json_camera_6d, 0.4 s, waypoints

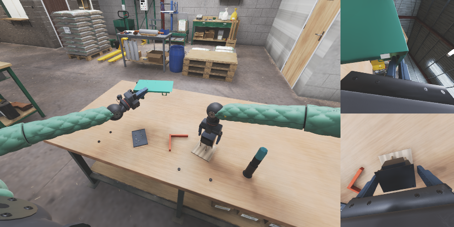R 234 148 865, 0 78 63, 81 37 -46, 104. L -139 -132 806, 73 -60 33, -3 -51 -86, 9. Base. Camera 759, 0 -78 -63
{"right": {"position": [0.234, 0.148, 0.865], "rotation": [0.592, -0.506, 0.628, 0.806, 0.371, -0.461], "gripper": 0.104}, "left": {"position": [-0.139, -0.132, 0.806], "rotation": [-0.688, -0.616, 0.384, -0.026, -0.507, -0.862], "gripper": 0.009}, "base": [0.000, 0.000, 0.000]}

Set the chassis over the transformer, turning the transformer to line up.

{"right": {"position": [0.234, 0.161, 0.875], "rotation": [0.580, -0.512, 0.633, 0.814, 0.365, -0.451], "gripper": 0.104}, "left": {"position": [-0.139, -0.132, 0.806], "rotation": [-0.689, -0.618, 0.380, -0.024, -0.504, -0.863], "gripper": 0.000}, "base": [0.000, 0.000, 0.000]}
